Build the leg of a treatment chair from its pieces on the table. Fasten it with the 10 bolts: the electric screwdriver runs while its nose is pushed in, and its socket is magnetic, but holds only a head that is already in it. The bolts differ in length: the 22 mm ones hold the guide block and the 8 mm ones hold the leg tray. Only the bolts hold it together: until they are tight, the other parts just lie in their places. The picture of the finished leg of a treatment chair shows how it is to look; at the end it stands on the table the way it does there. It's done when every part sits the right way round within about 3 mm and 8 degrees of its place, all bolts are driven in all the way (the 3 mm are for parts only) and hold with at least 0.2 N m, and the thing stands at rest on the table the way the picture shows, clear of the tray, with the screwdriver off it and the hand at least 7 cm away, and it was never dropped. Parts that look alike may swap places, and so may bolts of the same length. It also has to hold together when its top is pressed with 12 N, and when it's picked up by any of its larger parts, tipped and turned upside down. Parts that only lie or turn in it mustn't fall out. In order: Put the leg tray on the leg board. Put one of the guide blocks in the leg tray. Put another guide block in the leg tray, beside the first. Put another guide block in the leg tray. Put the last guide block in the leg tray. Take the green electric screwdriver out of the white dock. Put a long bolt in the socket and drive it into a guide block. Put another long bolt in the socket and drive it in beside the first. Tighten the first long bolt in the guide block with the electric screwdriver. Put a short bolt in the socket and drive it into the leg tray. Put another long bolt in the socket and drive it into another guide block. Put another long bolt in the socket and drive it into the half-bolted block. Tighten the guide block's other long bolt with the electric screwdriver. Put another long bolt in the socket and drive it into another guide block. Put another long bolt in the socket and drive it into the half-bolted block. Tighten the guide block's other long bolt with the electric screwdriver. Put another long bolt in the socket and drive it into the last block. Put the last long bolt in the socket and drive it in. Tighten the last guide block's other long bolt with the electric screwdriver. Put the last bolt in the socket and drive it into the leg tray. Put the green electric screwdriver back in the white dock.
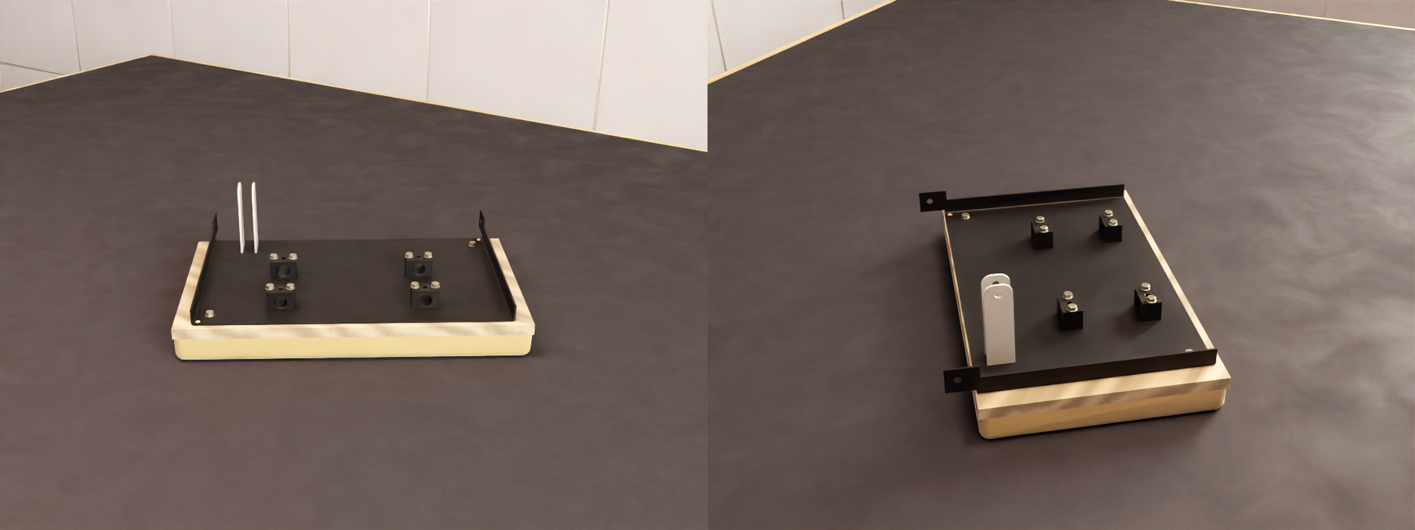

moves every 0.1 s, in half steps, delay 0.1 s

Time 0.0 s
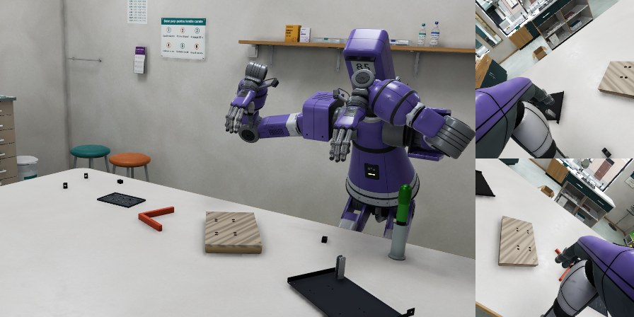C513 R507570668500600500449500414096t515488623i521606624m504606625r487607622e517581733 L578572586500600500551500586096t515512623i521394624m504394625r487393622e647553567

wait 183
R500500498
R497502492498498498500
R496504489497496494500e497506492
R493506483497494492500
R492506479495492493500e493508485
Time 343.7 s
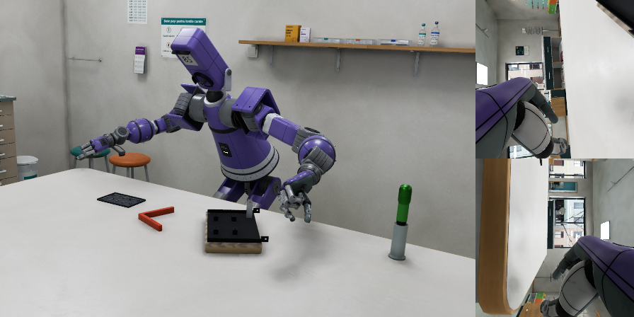C513 R329627762417549475512471405023t515520624i515573626m506543574r490541566e420597845 L544604535519555419594514532015t515475625i515432625m507456574r490460566e564578653

hold
hold
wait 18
Lt504498500i500499499m500500501
Lt525488498i501496496m499497507r500500504
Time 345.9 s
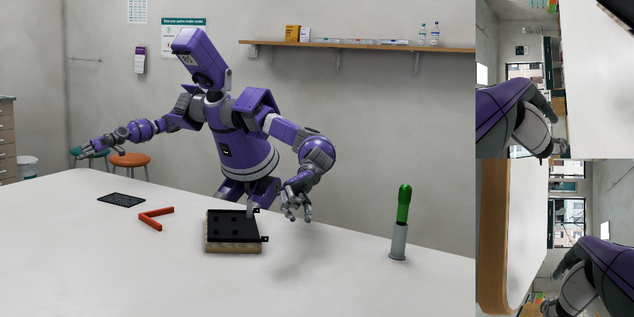C513 R330627761417549475512472405023t515520624i515573626m506543574r490541566e420597845 L544604535519555419594514532015t515474625i515432625m507456574r490460566e564578653

Lt545469486i504492490m498491518r499497513
Lt546452470i506490484m498474530r497481530
Lt522443458i505490487m500469526r497466533
Lt501458468i502495493m500475515r498468523
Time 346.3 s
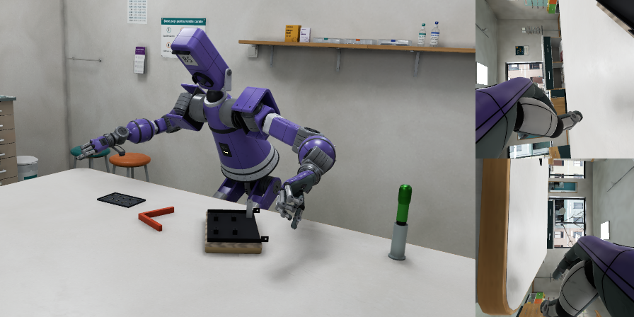C513 R330627761417549475512472405023t515520624i515573626m506543574r490541566e420597845 L544604535519555419594514532000t568436604i521424611m506440601r488450590e564578653

Lt497481484i502497496m499484506
Lt497494495m500491503r500492502
Lt499498499
Lt498499501
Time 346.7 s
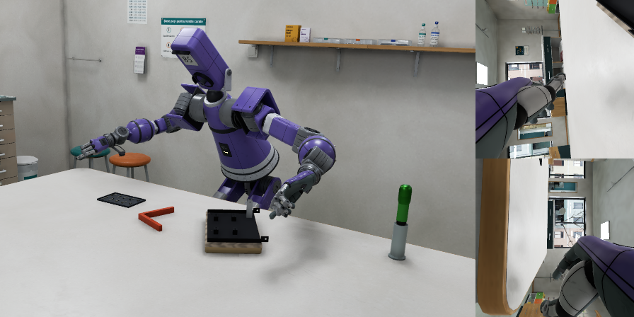C513 R330627761417549475512472405023t515520624i515573626m506543574r490541566e420597845 L544604535519555419594514532000t565405580i523419605m505417611r487423605e564578653

Lt499499500
hold
Lt500500499
L502494500
L504484499500498500500
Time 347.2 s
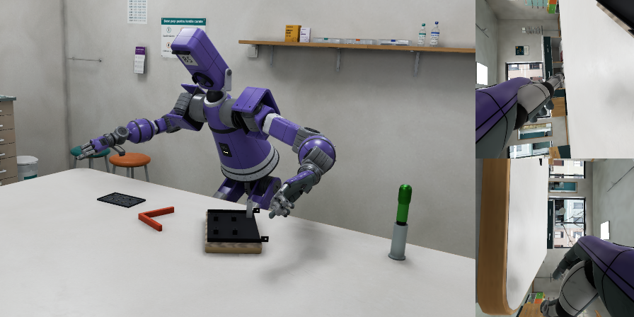C513 R330627761417549475512472405023t515520624i515573626m506543574r490541566e420597845 L544604535519555419594514532000t564404580i523419605m505416611r487422605e564578653

L515466493498490498500
L528450487495482497500
L549442479495470493500
L571448476494460491500
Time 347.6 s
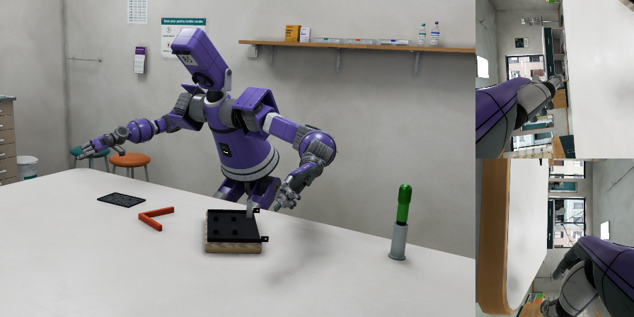C513 R330627761417549475512472405023t515520624i515573626m506543574r490541566e420597845 L550595532530553421590513542000t564405580i523419605m505416611r487422605e564574653

L587458477492452489500
L594476480492450487500
L599490487491448485500
L599504499493446483500
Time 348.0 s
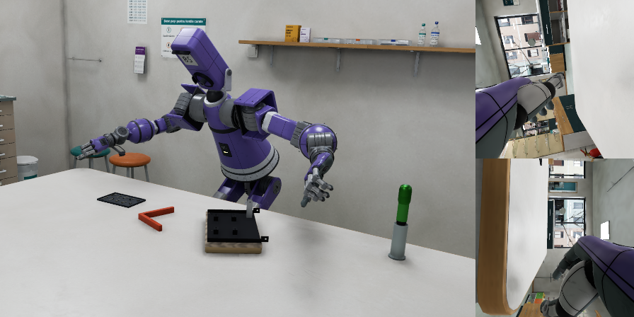C513 R330627761417549475512472405023t515520624i515573626m506543574r490541566e420597845 L567588529556547431574510566000t564405580i523419605m505416611r487422605e562572651

L598514516495446483500
L594520531497446484500
L587526546499450484500
L583532557499452484500
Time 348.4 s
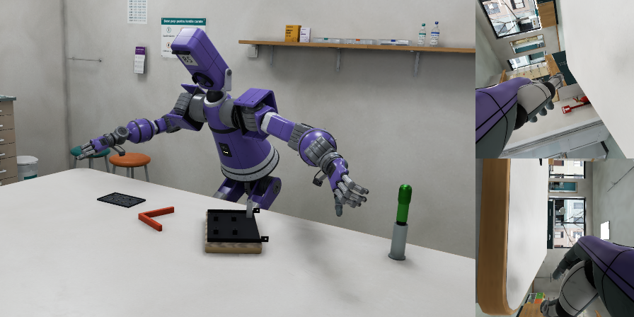C513 R329627761417549475512472405023t515520624i515573626m506543574r490541566e420597845 L590591535584536459542505591000t564405580i523419605m505416611r487422605e561575650

L576536564500454486500
L572536567502456487500
L569540569504460489500
L565544570505466491500
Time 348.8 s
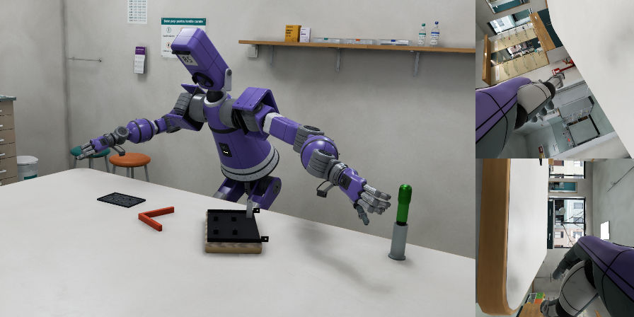C513 R329627761417549475512472405023t515520624i515573626m506543574r490541566e420597845 L606599549595528487513502599000t564405580i523419605m505416611r487422605e565577654

L557544563503474493500
L552544554503480495500
L539536536502488498500
L524522520
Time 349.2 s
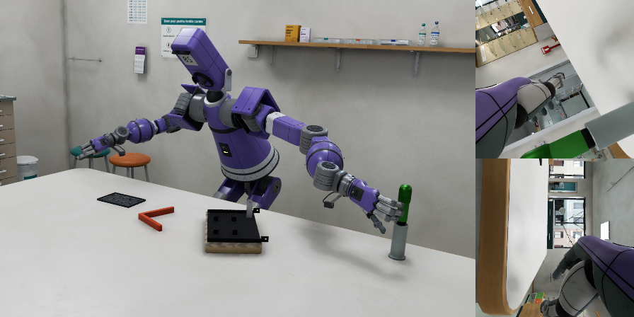C513 R330627761417549475512472405023t515520624i515573626m506543574r490541566e420597845 L616607560597524501499500600000t564405580i523419605m505416611r487422605e570577657

L512510510
hold
L500502500
hold
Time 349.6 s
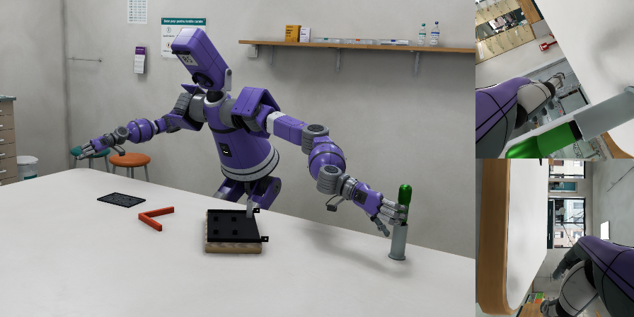C513 R330627761417549475512472405023t515520624i515573626m506543574r490541566e420597845 L618608562597524501499500600000t564405580i523419605m505416611r487422605e571576658

hold
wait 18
L502500500
L507500503
L513500504
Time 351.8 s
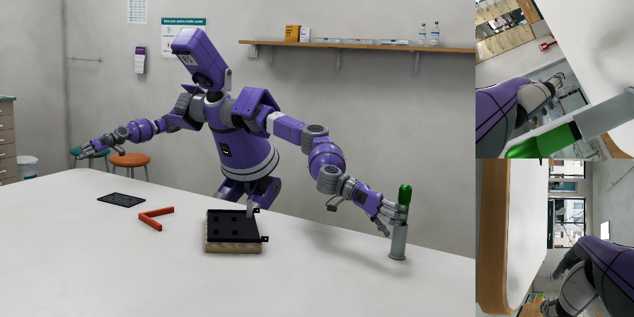C513 R330627761417549475512472405023t515520624i515573626m506543574r490541566e420597845 L618608562597524501499500600000t564405580i523419605m505416611r487422605e571576658

L522498508
L530498511
L533498515
L531500515
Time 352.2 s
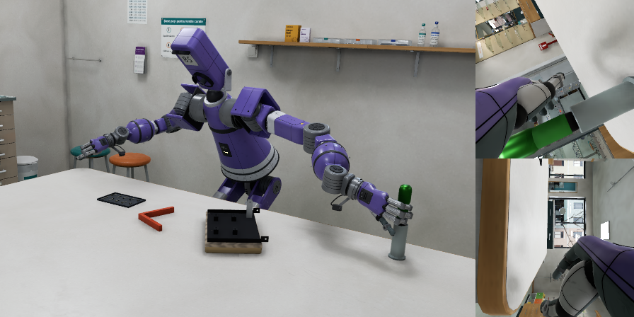C513 R330627761417549475512472405023t515520624i515573626m506543574r490541566e420597845 L623608563597524501499500600000t564405580i523419605m505416611r487422605e572575659

L527500516
L525500516500498500500
L521500515
L516502511500500500500i499509495m500510495r500510495
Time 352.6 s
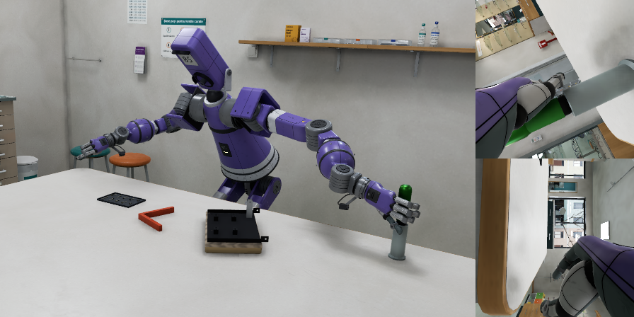C513 R330627761417549475512472405023t515520624i515573626m506543574r490541566e420597845 L629608567597524502498500600000t564405580i523419605m505416611r487422605e575572661

L512500510498500500500i499513493m500514492r501514492
L508500511496500499500i499513493m500513492r501513492
L506500513i500511491m500512490r500511491
L506498513498500498500i500500501m500510490r500509490
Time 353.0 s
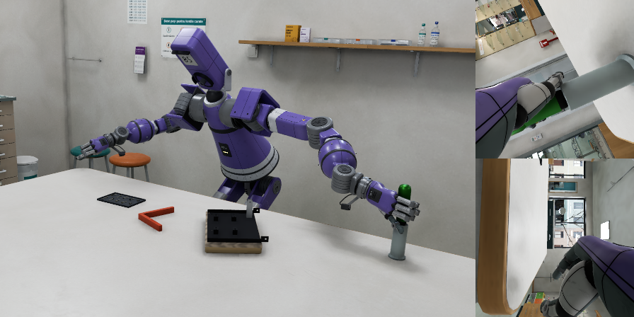C513 R329627761417549475512472405023t515520624i515573626m506543574r490541566e420597845 L630608568597524501499502600000t564403578i522433597m505433601r488438595e576570663

L504498513498500498500i500498502m500509489r500508489
L504500511498500498500m500507489r500506489
Li500502498m500501499r500501499
Li500503498m500501498r500501498
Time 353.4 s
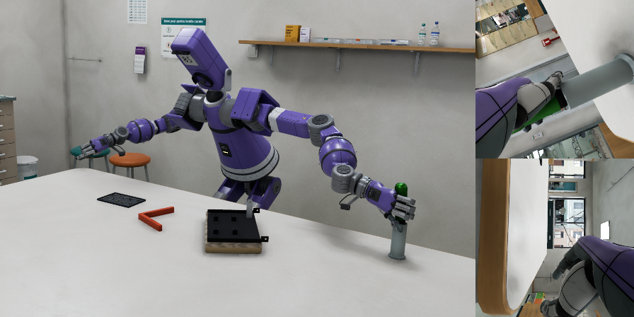C513 R329627761417549475512472405023t515520624i515573626m506543574r490541566e420597845 L630608570597525501498504600000t563402577i522432598m505442591r488446585e577568664

L503500506i500504497m500502498r500501498
Li500504497
Li500505496m500503496r500502497
Li500505496r500502497
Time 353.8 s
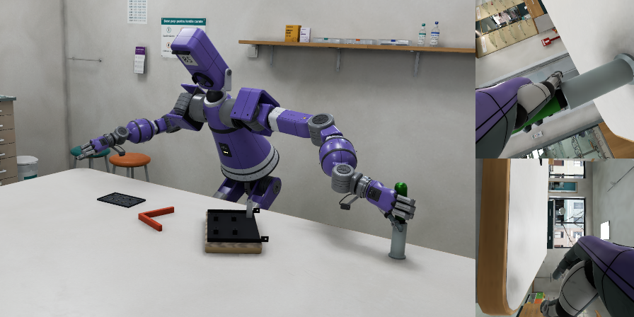C513 R329627761417549475512472405023t515520624i515573626m506543574r490541566e420597845 L630608570597525501498504600000t563402577i522436596m505443590r488447585e578568664

Lm500502496
Lm500502496
Lr500501497
Li500503497m500502497r500501497
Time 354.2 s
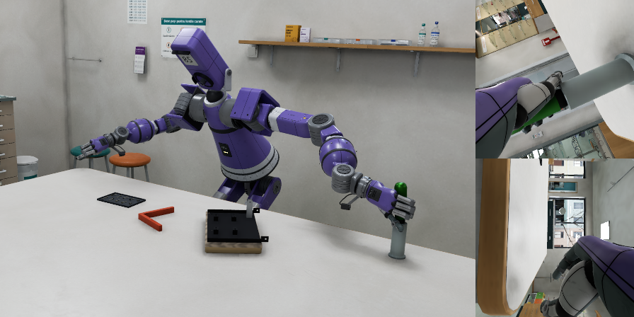C513 R330627761417549475512472405023t515520624i515573626m506543574r490541566e420597845 L630608570597525501498504600000t563402577i522438595m505445589r488448584e578568664

Lr500501497
Li500503497m500502496r500501497
Lr500501497
Li500503497m500502496r500501497
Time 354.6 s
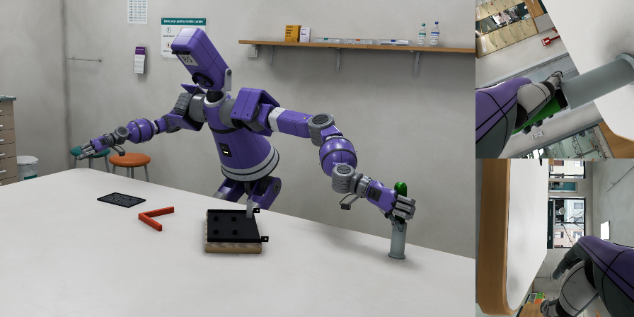C513 R330627761417549475512472405023t515520624i515573626m506543574r490541566e420597845 L630608570597525501498504600000t563402577i523439595m505446589r488449583e578568664

Lr500501497
Lm500502496r500501497
Li499503497r500501497
L500500502m500502496r500501497
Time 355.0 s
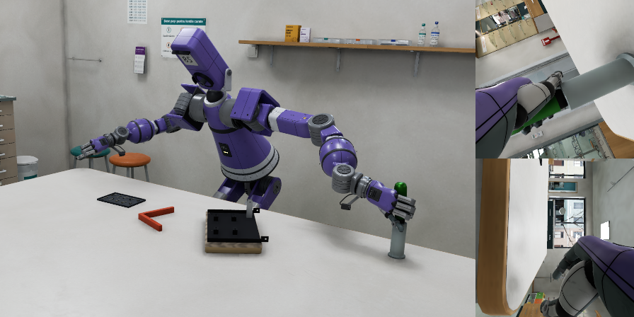C513 R330627761417549475512472405023t515520624i515573626m506543574r490541566e420597845 L631608570597525501498504600000t563402577i522440594m505447588r488451583e578568664

Li500503497r500501497
Li500503497m500502496r500501497
L500498502r500501497
L502498500502500500500i500503497r500501497
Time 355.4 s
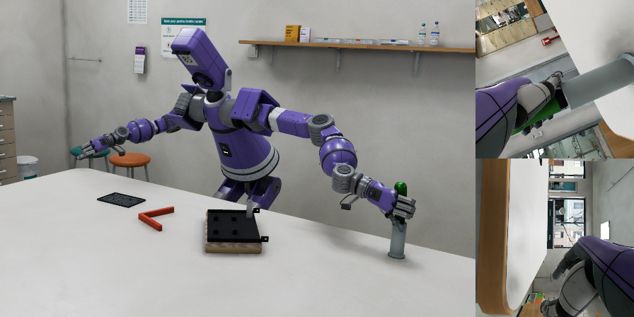C513 R330627761417549475512472405023t515520624i515573626m506543574r490541566e420597845 L631608570597524501498504600000t563402577i522442594m505449587r488452582e577568664

L503494495504500501500m500502496r500501497
L503490493506502501500i500503497
L504486489506502501500r500501497
L504486487506502501500i500503497m500502496r500501497
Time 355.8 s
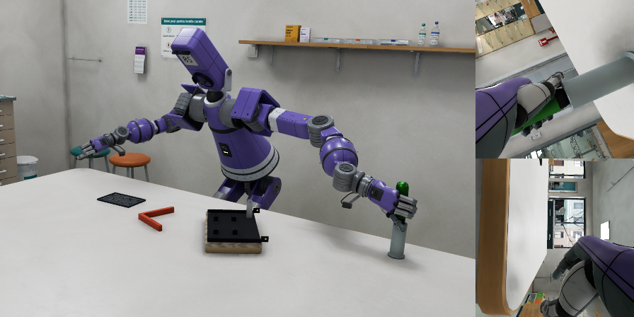C513 R330627761417549475512472405023t515520624i515573626m506543574r490541566e420597845 L632607569597525502498500600000t564404579i522444592m505450586r488453582e577569663

L504482487507502503500
L502470489i500502497r500501496
L503454493502500502500i500502497m500501496
L500444498500500502500i500502497m500501496
